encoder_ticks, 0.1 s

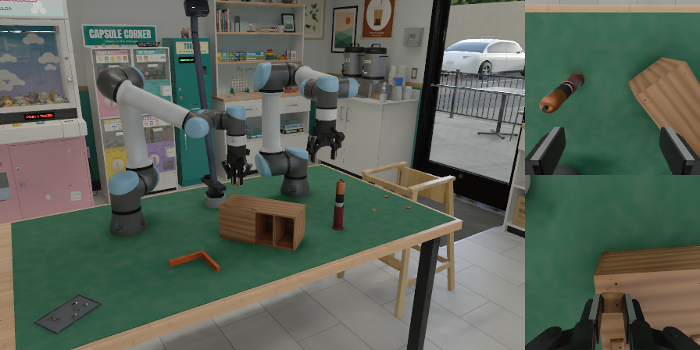R joints 46 -4 115 111 90 -78, 267 -18 205, 0 -1 -100, 83 56 0, 20. L joints 8 -2 95 93 90 8, 517 220 326, 0 -1 -100, 0 -100 1, 85. Camera 1676 -736 758, -81 48 -32, 51 86 0
2568,1998,3361,3307,3076,1155,20,2140,2030,3126,3109,3072,2141,85

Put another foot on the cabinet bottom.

2573,2008,3381,3345,3072,1120,14,2140,2030,3127,3109,3072,2140,85
